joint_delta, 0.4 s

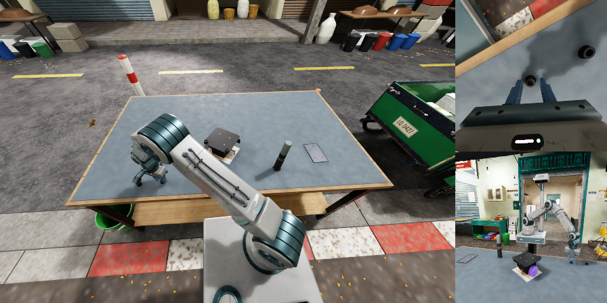R joints -53 55 -1 85 2 40 74, 422 459 23, 0 -1 -100, 40 92 -1, 36. Torso joints 511. Base. Camera -1 143 756, 62 -6 -78, -10 -99 0

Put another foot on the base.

R498506499501499492502500
